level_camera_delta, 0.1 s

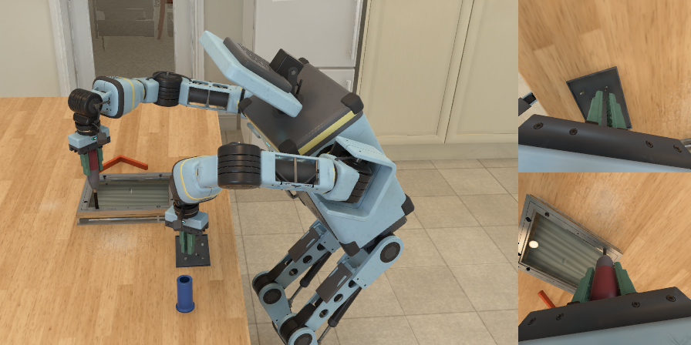R -457 857 1556, 0 100 0, -61 0 -79, 35. L -165 1009 1383, 0 100 0, -92 0 38, 9. Base. Camera 1043, 2 48 88, 100 -4 0

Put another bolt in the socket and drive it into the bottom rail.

R500500500500500500490 L500500500500500500501
